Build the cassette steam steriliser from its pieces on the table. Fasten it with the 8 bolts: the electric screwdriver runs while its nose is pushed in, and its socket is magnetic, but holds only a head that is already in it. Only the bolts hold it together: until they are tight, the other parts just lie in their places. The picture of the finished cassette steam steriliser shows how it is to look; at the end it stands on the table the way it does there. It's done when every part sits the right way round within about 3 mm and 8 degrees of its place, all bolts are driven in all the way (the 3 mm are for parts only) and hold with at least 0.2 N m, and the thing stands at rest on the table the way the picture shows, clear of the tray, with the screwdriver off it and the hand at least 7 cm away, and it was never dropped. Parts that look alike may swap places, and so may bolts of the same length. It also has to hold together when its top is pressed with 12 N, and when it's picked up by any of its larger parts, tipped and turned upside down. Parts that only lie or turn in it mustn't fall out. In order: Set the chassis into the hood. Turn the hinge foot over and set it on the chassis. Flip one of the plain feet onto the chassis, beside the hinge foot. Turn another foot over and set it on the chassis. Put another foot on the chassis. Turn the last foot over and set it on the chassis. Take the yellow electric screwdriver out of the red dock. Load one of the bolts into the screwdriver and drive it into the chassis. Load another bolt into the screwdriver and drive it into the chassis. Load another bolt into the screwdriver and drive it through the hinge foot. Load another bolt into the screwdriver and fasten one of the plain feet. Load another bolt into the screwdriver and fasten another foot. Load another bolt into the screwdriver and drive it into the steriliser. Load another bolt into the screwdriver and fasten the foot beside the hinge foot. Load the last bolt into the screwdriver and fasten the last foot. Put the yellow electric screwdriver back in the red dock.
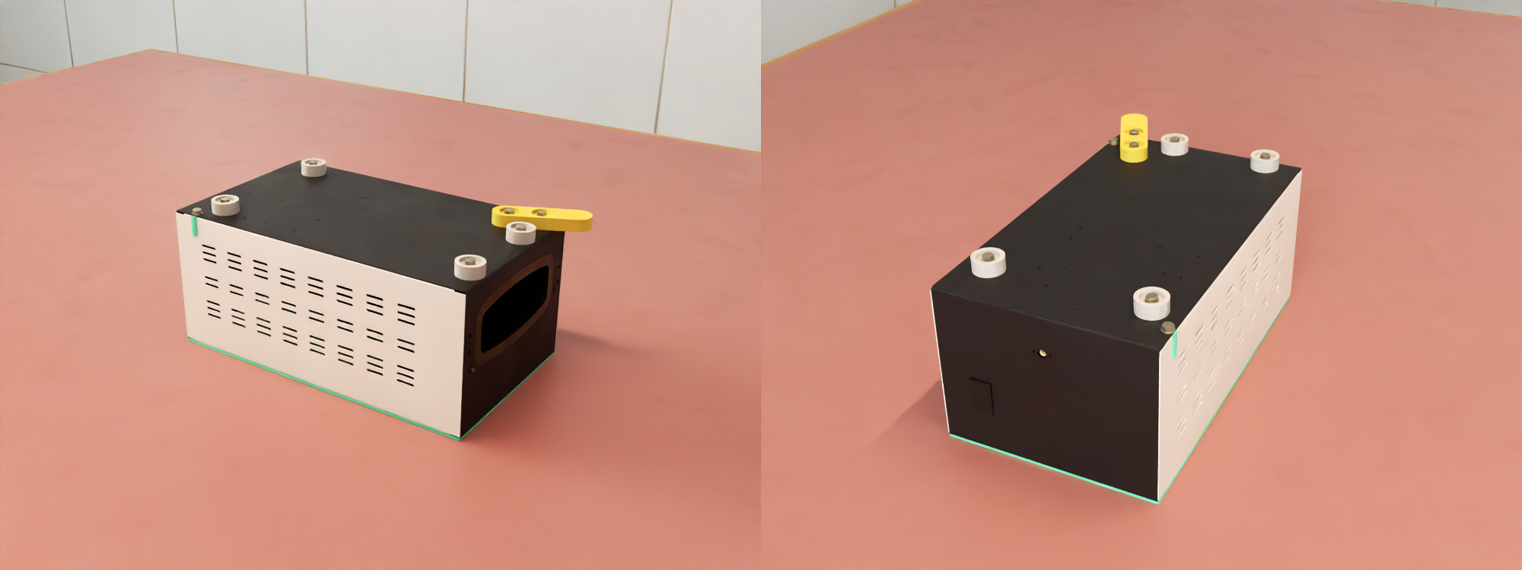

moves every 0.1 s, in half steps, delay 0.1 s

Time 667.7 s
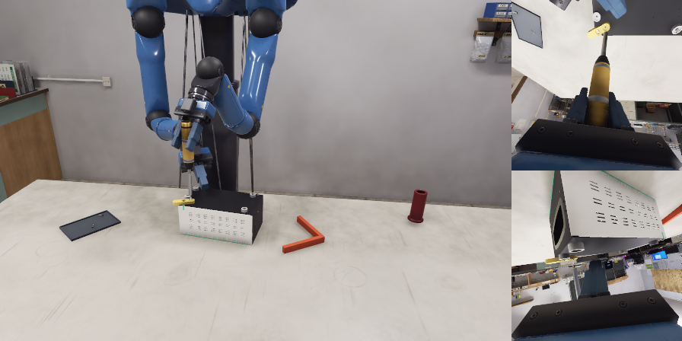C523 R466620499537547420591499541000e404603614 L454584484472577443590500456034e493593572

R503512492
hold
R500502500500500500500
hold
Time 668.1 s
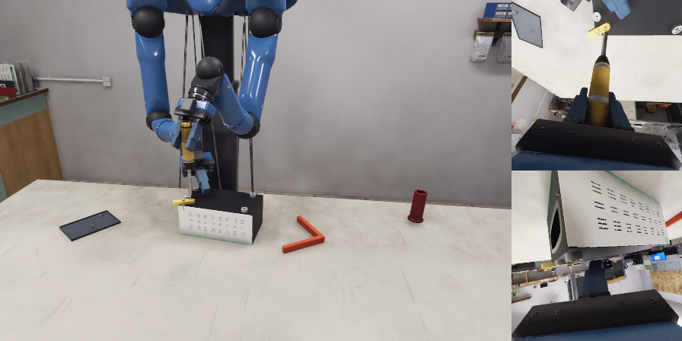C523 R467622498537546419591500541000e405602613 L454584484472577443590500456034e493593572

hold
hold
hold
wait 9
R500500500
